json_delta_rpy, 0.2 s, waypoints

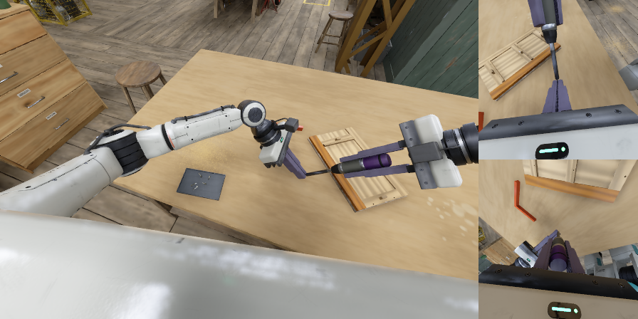R 399 -234 174, 16 58 -79, -87 -30 -40, 29. L 424 -147 70, -18 -68 -71, -97 26 0, 2. Base. Camera 140 10 548, 54 8 -84, 14 -99 0

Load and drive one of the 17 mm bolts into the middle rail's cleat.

{"right": {"position": {"x": 1.0, "y": 1.1, "z": -1.2}, "rotation": {"roll": 0.2, "pitch": -0.2, "yaw": 0.0}, "grip": 0.00}, "left": {"position": {"x": -0.7, "y": -2.0, "z": 2.5}, "rotation": {"roll": -0.6, "pitch": 0.0, "yaw": -0.1}, "grip": 0.00}}
